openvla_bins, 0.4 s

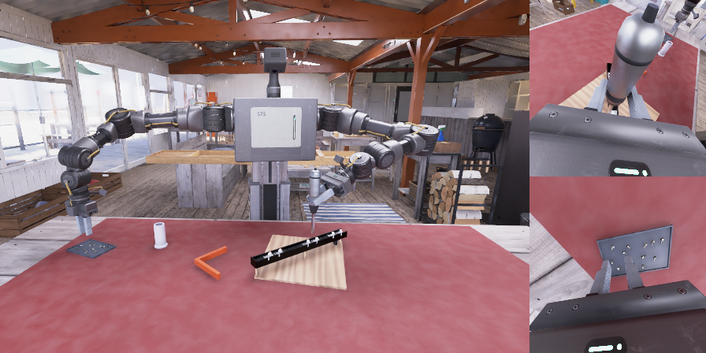R -683 208 1107, 1 97 24, 93 8 -36, 25. L 163 76 968, -82 54 -20, -37 -22 90, 35. Base. Camera 527, 0 -97 -24

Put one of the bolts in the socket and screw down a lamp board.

123 131 134 128 209 148 19 128 128 128 128 128 128 1 128 128 128
